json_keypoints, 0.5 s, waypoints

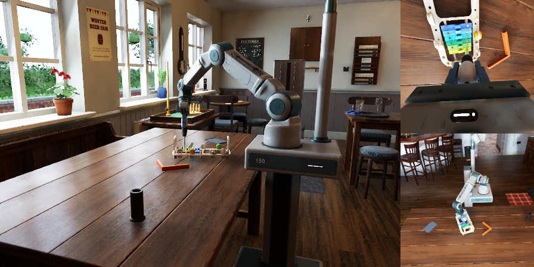R -179 -533 165, 28 9 -96, 91 29 29, 34. Base. Camera 1313 100 444, -92 -33 -19, -34 94 0
{"arm": {"points": [-212.7, -544.1, 279.7, -203.7, -541.1, 157.0, -154.3, -525.6, 173.0]}, "base": [0.0, 0.0, 0.000]}

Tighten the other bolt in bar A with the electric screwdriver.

{"arm": {"points": [-247.7, -554.2, 271.8, -207.9, -542.0, 158.8, -190.5, -536.4, 167.4]}}
